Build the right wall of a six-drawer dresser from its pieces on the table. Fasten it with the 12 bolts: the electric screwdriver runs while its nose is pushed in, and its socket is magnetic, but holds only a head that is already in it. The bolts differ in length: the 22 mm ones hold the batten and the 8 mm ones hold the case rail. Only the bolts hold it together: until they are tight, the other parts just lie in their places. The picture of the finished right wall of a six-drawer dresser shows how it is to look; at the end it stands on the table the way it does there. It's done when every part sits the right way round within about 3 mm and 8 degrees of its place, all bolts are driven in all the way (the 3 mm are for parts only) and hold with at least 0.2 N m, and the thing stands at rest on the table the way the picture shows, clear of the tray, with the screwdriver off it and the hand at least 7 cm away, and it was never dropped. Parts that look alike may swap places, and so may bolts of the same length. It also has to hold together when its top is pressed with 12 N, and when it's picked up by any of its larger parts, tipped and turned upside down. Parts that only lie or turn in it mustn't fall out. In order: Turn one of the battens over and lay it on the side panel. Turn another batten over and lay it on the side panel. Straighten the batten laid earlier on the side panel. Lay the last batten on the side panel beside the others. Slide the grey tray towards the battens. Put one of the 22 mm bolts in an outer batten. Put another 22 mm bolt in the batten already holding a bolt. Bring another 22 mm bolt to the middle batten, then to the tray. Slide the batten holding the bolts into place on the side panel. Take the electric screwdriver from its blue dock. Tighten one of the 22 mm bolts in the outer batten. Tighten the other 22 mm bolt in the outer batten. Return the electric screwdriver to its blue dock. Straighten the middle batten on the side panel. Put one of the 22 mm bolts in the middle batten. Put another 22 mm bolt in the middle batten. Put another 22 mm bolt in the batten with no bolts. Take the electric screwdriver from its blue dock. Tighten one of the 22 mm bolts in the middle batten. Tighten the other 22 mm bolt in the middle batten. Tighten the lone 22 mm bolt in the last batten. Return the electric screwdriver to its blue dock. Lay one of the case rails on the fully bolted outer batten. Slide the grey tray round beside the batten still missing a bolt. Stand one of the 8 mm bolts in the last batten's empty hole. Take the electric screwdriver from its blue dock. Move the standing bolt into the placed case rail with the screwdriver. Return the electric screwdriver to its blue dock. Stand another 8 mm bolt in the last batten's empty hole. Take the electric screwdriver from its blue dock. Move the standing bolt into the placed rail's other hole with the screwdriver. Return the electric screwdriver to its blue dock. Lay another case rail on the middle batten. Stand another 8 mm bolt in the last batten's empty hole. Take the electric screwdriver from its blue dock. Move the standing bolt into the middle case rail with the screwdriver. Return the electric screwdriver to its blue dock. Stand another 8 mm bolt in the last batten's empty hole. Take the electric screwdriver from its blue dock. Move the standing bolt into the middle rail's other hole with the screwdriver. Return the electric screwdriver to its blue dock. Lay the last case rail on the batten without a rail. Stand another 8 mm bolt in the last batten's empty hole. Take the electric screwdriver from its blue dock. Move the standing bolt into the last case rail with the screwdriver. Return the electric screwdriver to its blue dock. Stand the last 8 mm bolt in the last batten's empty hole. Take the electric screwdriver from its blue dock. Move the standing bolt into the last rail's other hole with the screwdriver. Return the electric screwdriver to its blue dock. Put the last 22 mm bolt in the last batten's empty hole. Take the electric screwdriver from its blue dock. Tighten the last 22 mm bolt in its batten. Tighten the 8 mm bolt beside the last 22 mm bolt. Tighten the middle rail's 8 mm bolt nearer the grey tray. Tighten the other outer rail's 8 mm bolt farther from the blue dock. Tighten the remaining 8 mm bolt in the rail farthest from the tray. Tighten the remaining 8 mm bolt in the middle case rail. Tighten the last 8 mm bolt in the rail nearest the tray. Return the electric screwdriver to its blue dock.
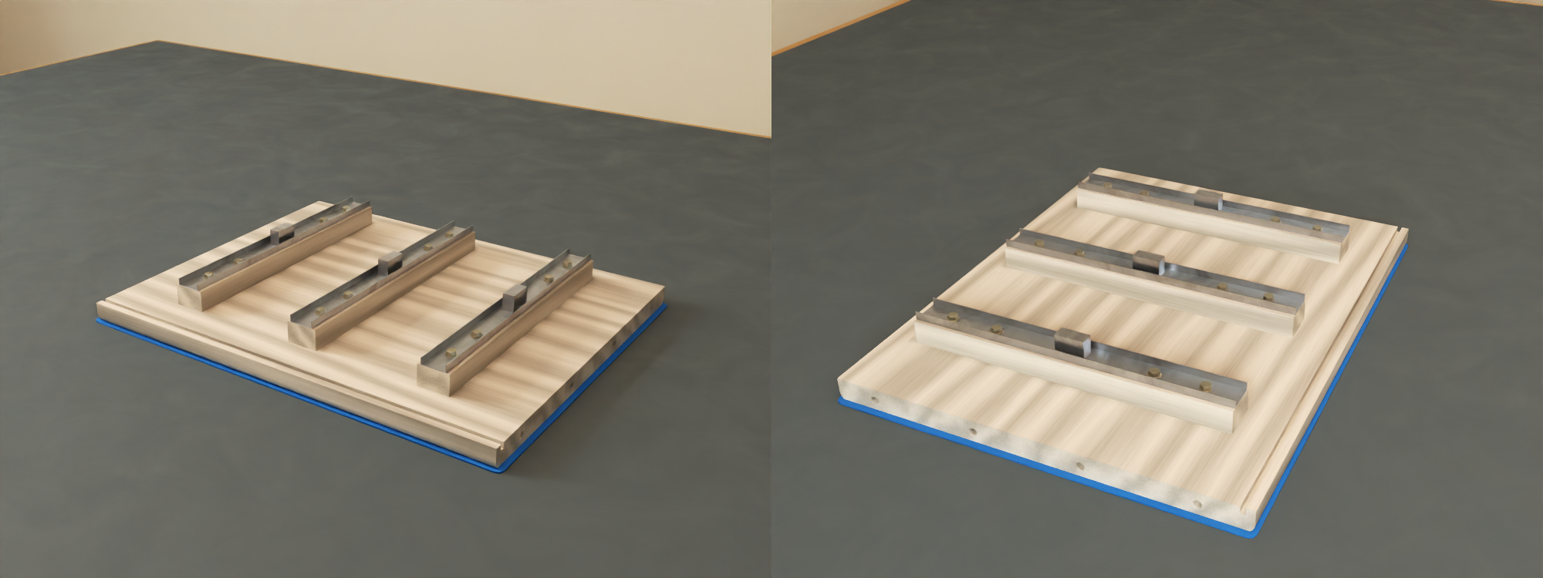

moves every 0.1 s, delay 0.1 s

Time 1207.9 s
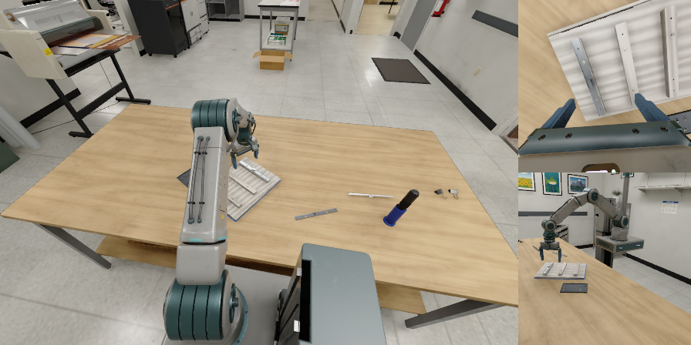C546 R479674431500600500417500444110e472569357 E420547

R443501500500532500500
R445501500500533500500
R445502501500533500500
R445502501500533500500
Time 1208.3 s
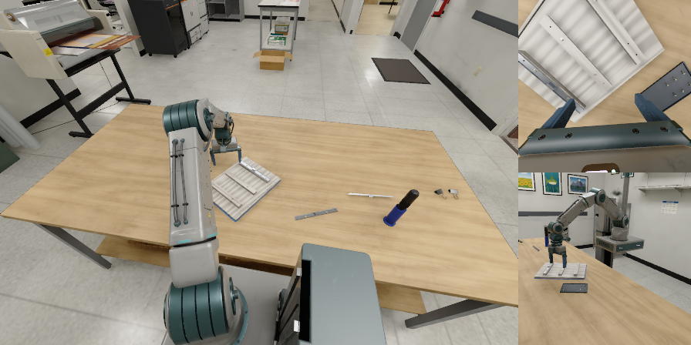C546 R456674432500600499401500486110e457570356 E420547

R444501500500533500500
R444500499500533501500
R444502498500533501500
R447503499500532500500
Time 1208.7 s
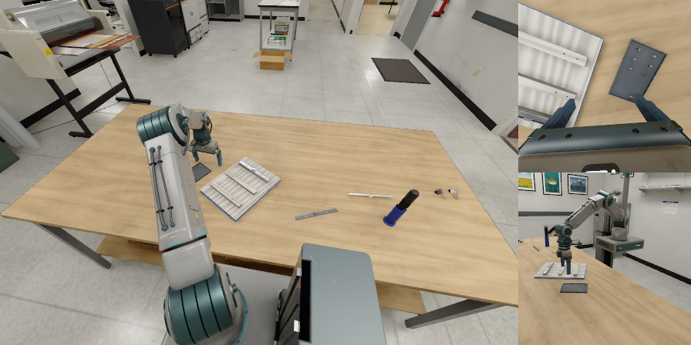C546 R434675431500600499405500532110e441574354 E420547

R454504500500527500500
R463505501500521500500
R478506500500513500500
R488505499500506500500
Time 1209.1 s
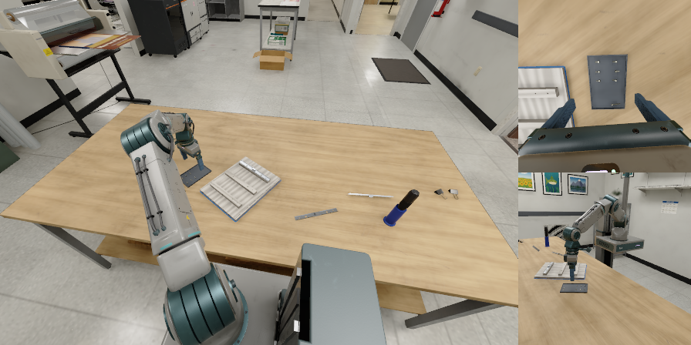C546 R416677431500600499423501564110e429582352 E420547

R496503500
R499501500
hold
hold
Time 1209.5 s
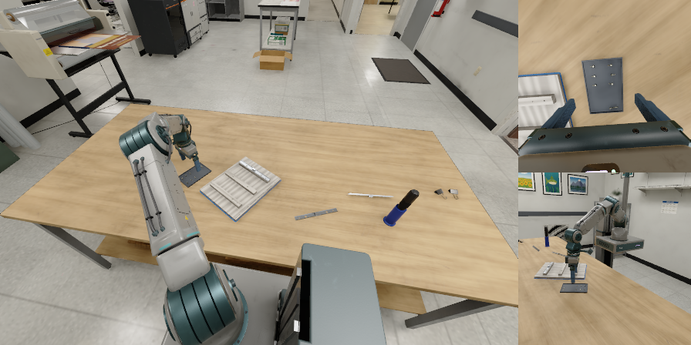C546 R415678431500600499424501565110e428582352 E420547

R500500500
R500500500500501500500
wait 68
R500501500
R500504500
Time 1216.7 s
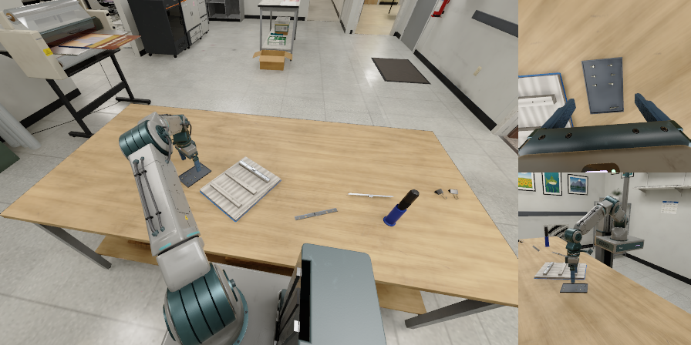C546 R415678431500600499425501566110e428582352 E420547

R501509499
R501514499
R500519499
R499522501
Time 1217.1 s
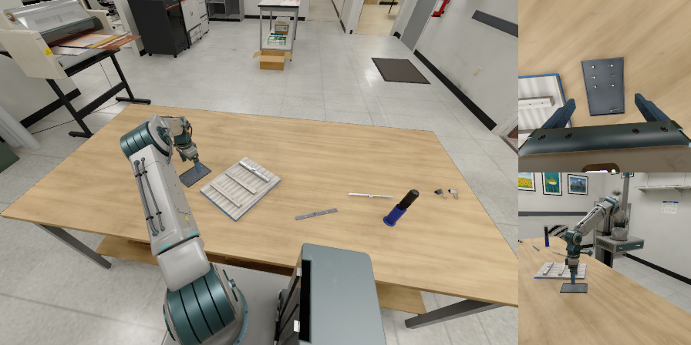C546 R415681431500600499425501566110e428584353 E420547

R499523501
R500520500
R500515500
R500510500
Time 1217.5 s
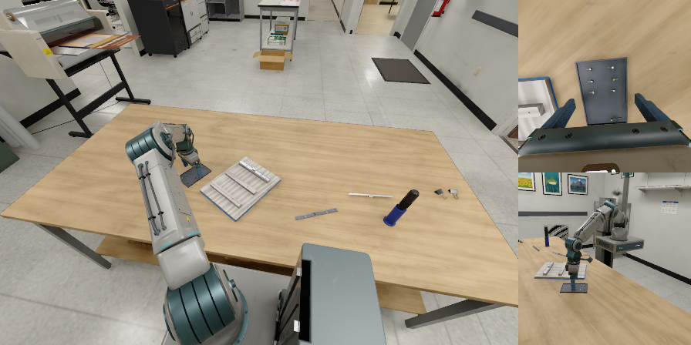C546 R415691431500600499425501566110e428591355 E420547

R500506500
hold
hold
hold
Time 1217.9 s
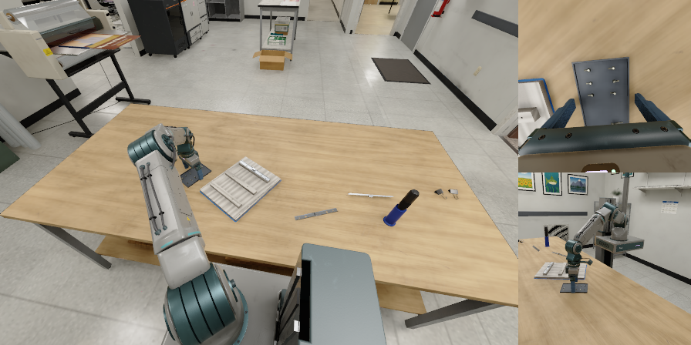C546 R415693431500600499425501566110e428592355 E420547

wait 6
R500501500
R500502500
R500503500
R500503500
R500503499
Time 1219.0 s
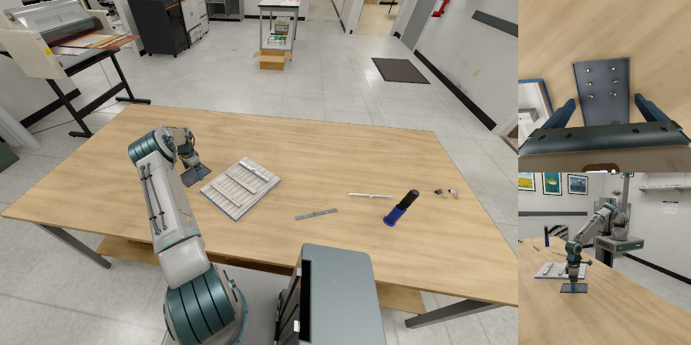C546 R415694431500600499425501566110e428592355 E420547

R500503499
R500503500
R500502500
R500502500
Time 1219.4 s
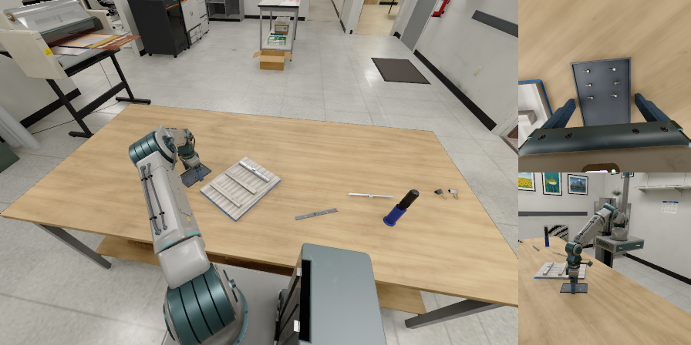C546 R415695431500600499425501566110e428593355 E420547

R500502500
R501503500
R500500500
hold
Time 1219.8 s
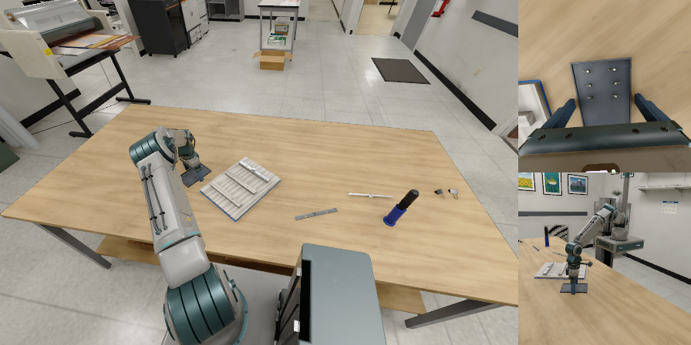C546 R415696431500600499425500566110e428593356 E420547

hold
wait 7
R501500500500500500460
R501500500500500500460
R501500500500500500460
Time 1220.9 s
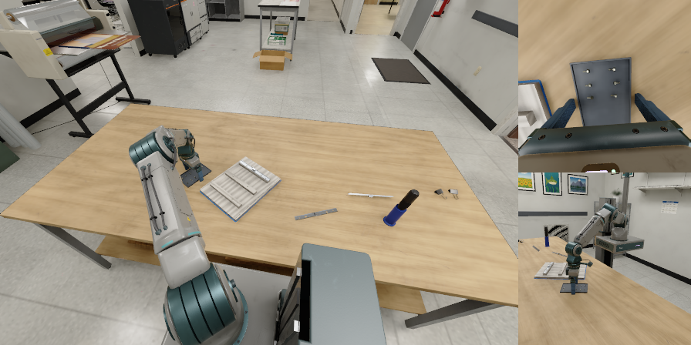C546 R415696431500600499425501566108e428593355 E420547

R500500500500500500490
R500500500500500500490
R500500500500500500490
hold
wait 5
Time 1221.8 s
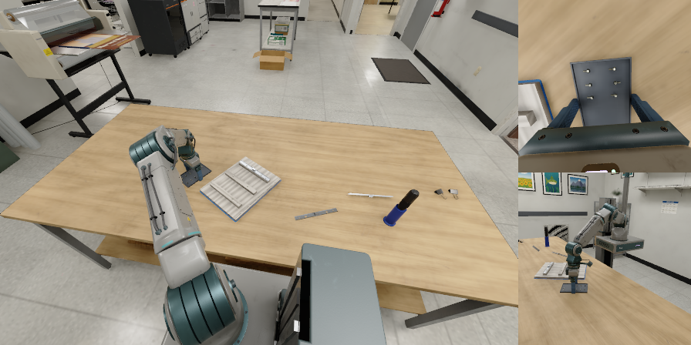C546 R415696431500600499425501566095e428593355 E420547

hold
hold
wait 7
R500500500500500500500
hold
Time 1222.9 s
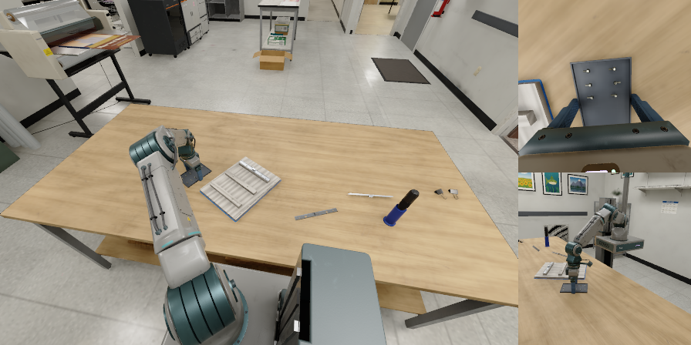C546 R415696431500600499425500566095e428593355 E420547

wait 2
R500499500
R499497499500499500500
R498496497500497500500
R496495492500494500500
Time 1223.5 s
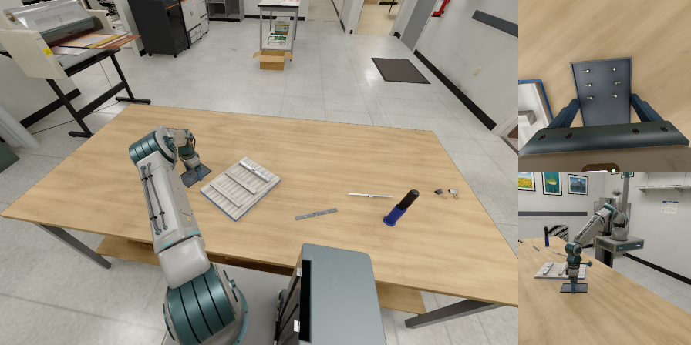C546 R415696431500600499424501565095e428593355 E420547

R494494487500491500500
R493494484500489500500
R492494483500487500500
R491493482500487500500
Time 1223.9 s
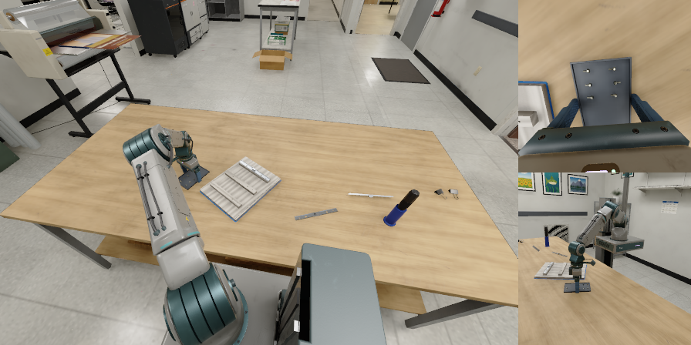C546 R413695425500600499416501554095e426587352 E420547

R491494482500487501500
R493495481500487500500
R493497480500486500500
R491497480500486500500
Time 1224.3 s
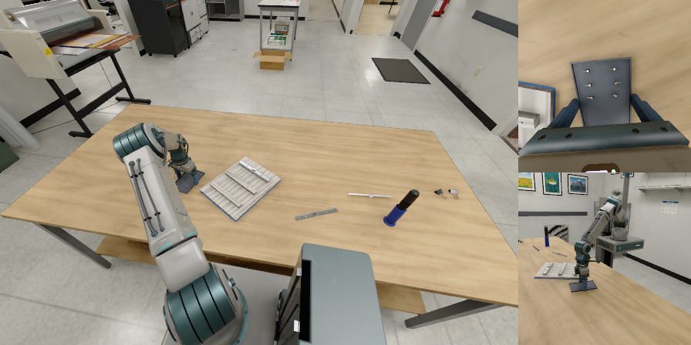C546 R409694418500600499407500537095e424581349 E420547

R492497479500487500500
R492497480499487500500
R492497481500487500500
R492497481500486500500
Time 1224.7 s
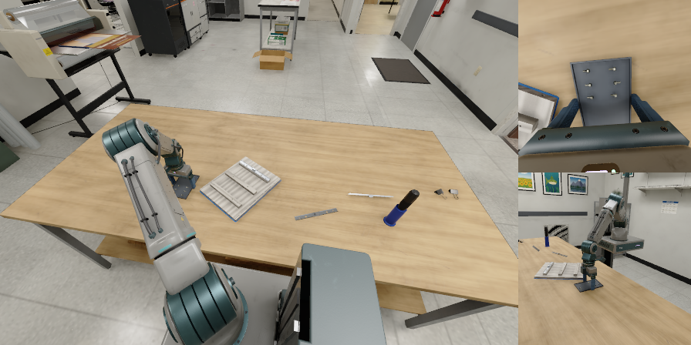C546 R406694410500600499402500519095e423576346 E420547

R492497480500486500500
R493496482500487500500
R494496484500489500500
R495496488500492500500
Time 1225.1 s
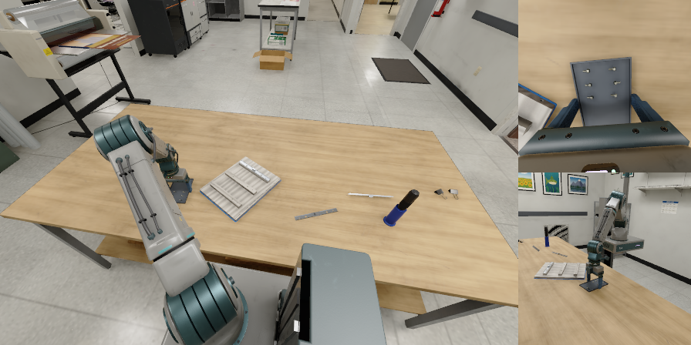C546 R403694402500600499400500500095e423572343 E420547

R497497491499494500500
R498496496
R499497498500499500500
hold
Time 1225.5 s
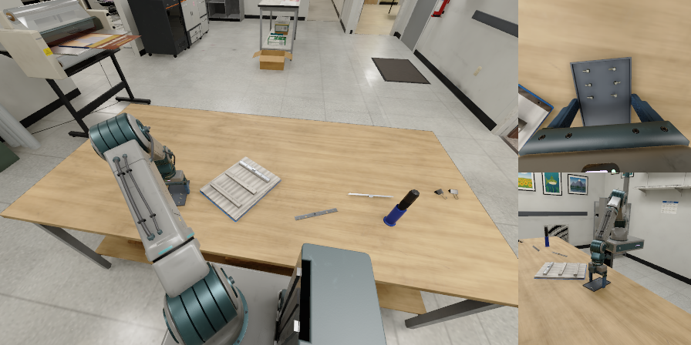C546 R401694400500600499400500493095e422571342 E420547

R500497499
hold
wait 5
R500498500
R500499500
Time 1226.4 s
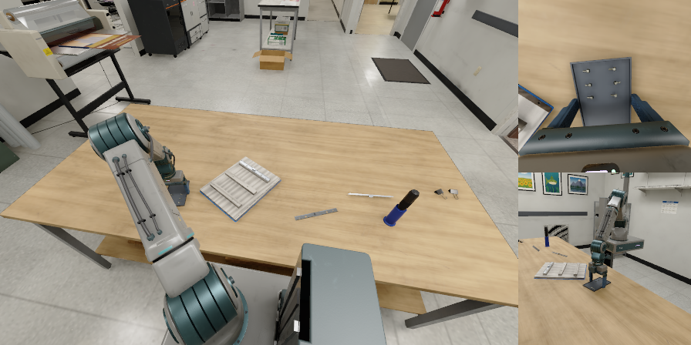C546 R401694399500600499400500493095e422571342 E420547

hold
R500498500
R500498500
R501499499
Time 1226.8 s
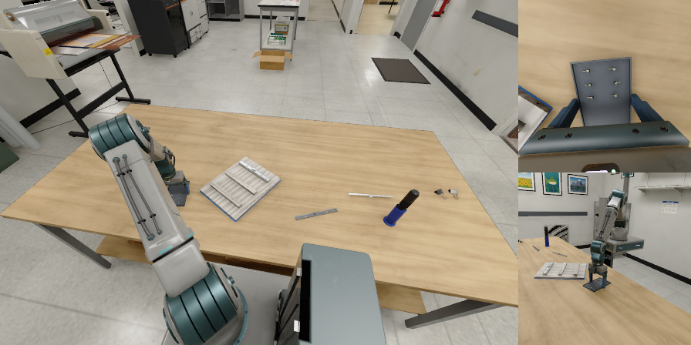C546 R401695400500600499400500493095e422572343 E420547

R501499499
R501499499
R500499500
R500497499
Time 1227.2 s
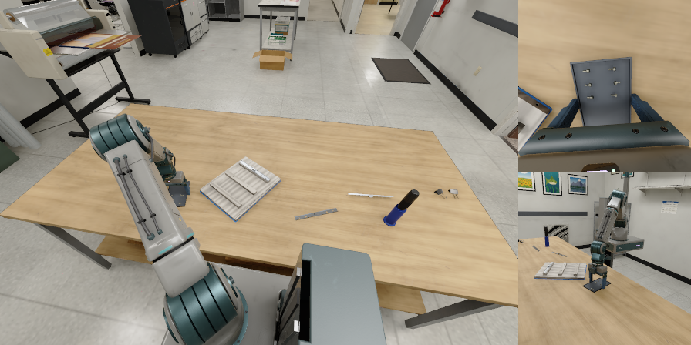C546 R401696400500600499400500493095e422572343 E420547

hold
hold
hold
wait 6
R500499500500500500514
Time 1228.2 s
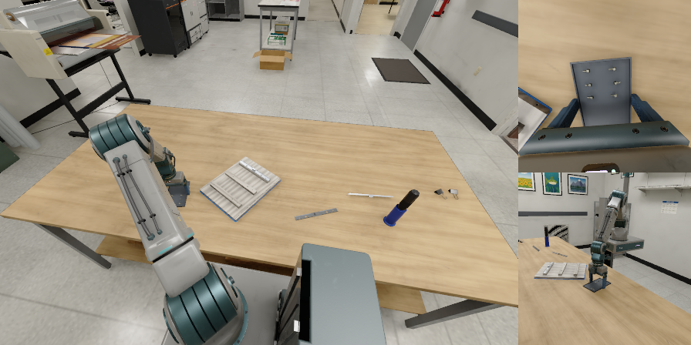C546 R401695399500600499400500493095e422572343 E420547

hold
hold
hold
hold
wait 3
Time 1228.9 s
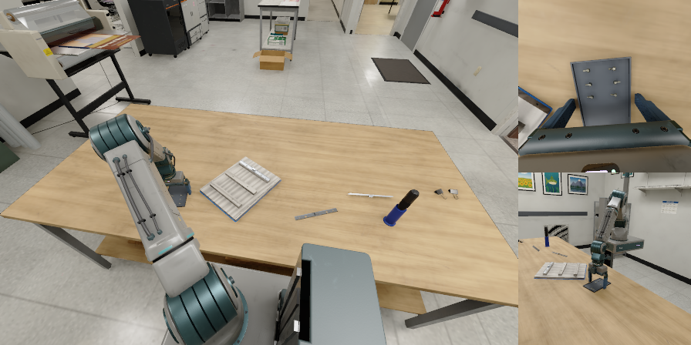C546 R401695400500600499400500493109e422572343 E420547

hold
hold
hold
R500500500
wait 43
R500499500
R500496500
R500492500500499500500
R500487499500497501500
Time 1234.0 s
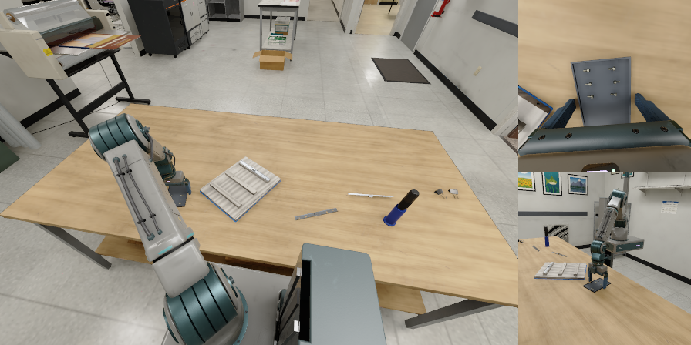C546 R401694400500600499400500492109e422571342 E420547

R499485498500493501500
R499487497500486501500
R498491496500478502500
R498495494501471503500
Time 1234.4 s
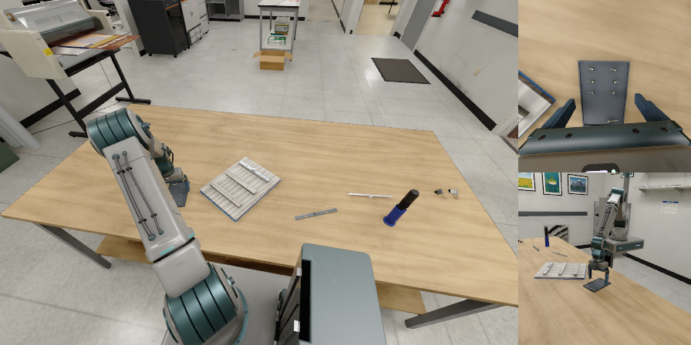C546 R401689398498600499403498474109e426567342 E420547

R498499493501467503460
R498501492502465504460
R498502492502464504460
R498501493503464504460
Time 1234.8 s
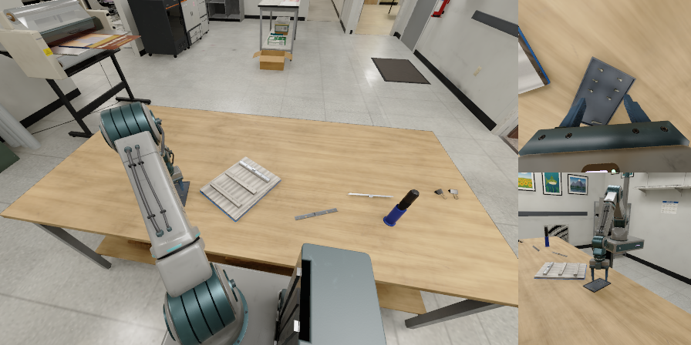C546 R400689395494600499423495437069e431565343 E420547

R498501492503464503460
R498501492503464503488
R498501492503465503500
R498501494504468503500
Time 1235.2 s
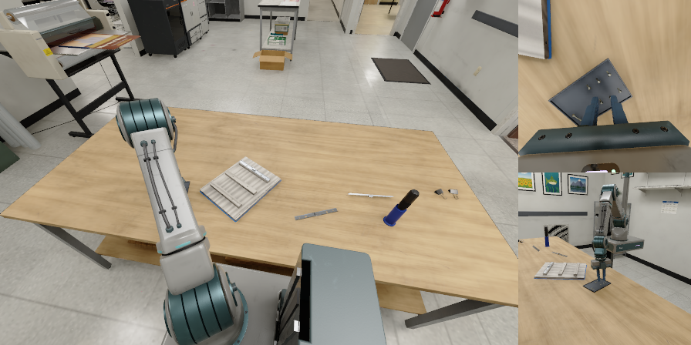C546 R399689392490599499464496407022e438563346 E420547

R498501495504473503500
R499500496502481502500
R499500497501488502500
hold
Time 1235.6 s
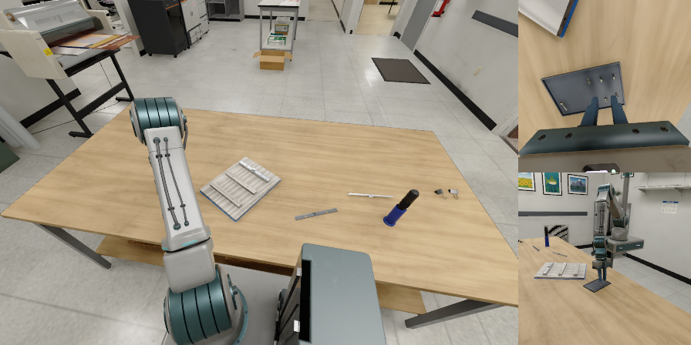C546 R399689390486599499497499400022e443563349 E420547

hold
hold
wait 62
R500500500500500500487
R501502500
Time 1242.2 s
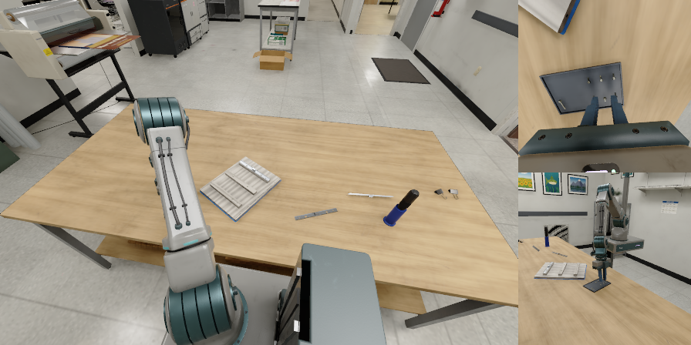C546 R398690390485599499500499400021e444563349 E420547

R501503500
R501504499501500499500
R501504499
R500504499
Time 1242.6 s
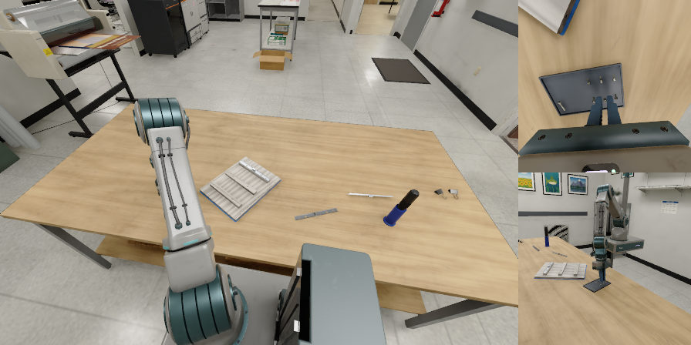C546 R399691390486599500500500400008e444564349 E420547

R500504500500501500500
R499504500
R499504500
R500504500
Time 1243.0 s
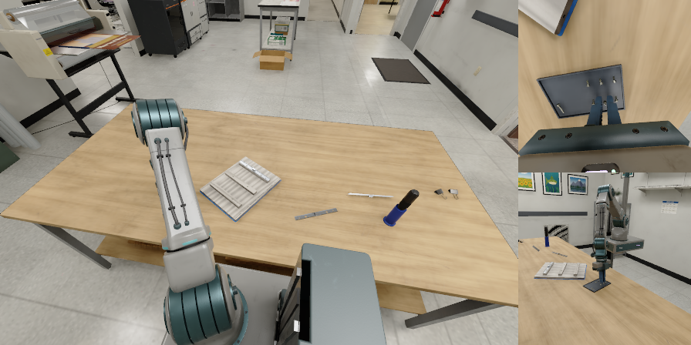C546 R399692390486599500499500400008e443565349 E420547

R500504500
R500504499
hold
R500502500
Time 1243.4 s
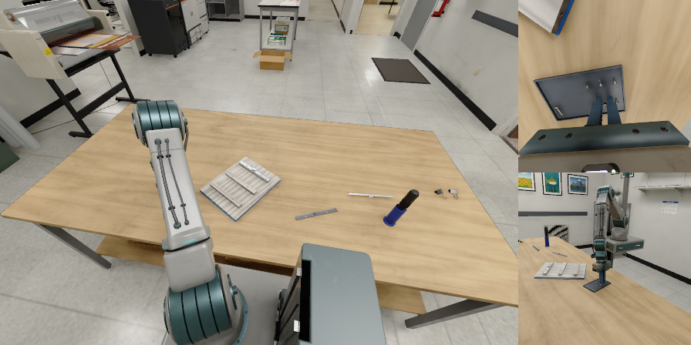C546 R399694390486599500499500400008e443566350 E420547

R500501501
R500502501
R500500500
hold
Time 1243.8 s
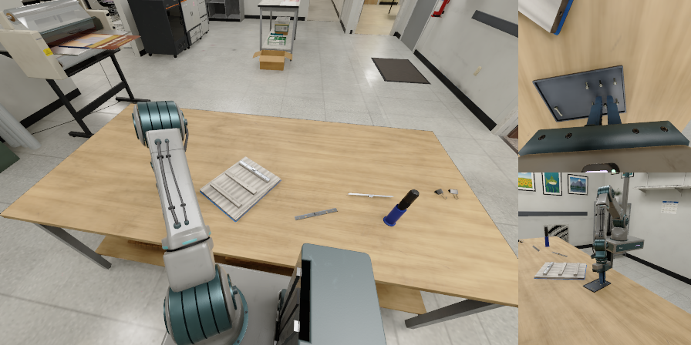C546 R399695390486599500499500400008e443566350 E420547

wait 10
R500500500500500500492
hold
hold
hold
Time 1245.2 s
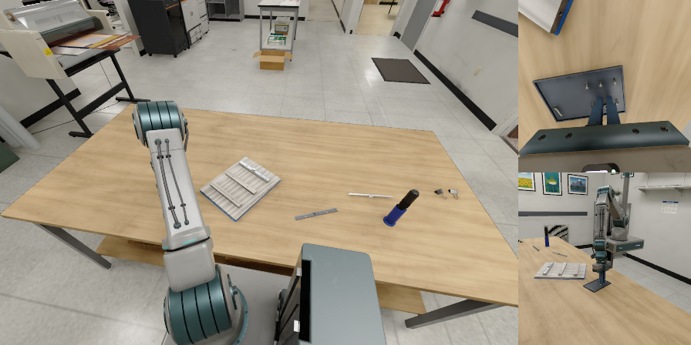C546 R399694390486599500499500400006e443566350 E420547

hold
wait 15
R500498500
R500495500
R500490500
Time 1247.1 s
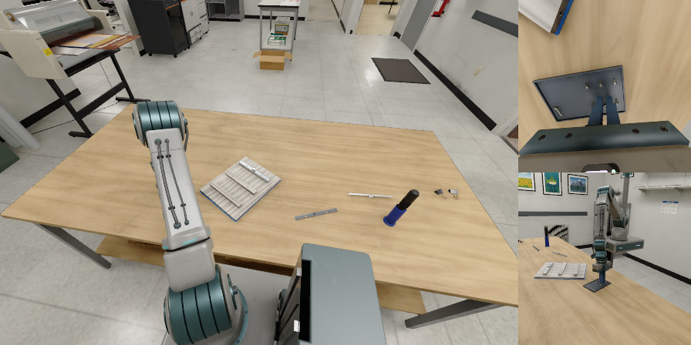C546 R399694390486599500499500400006e443566350 E420547

R500486500
R501484501502498498500
R503483502505496495500
R506484503509492489500
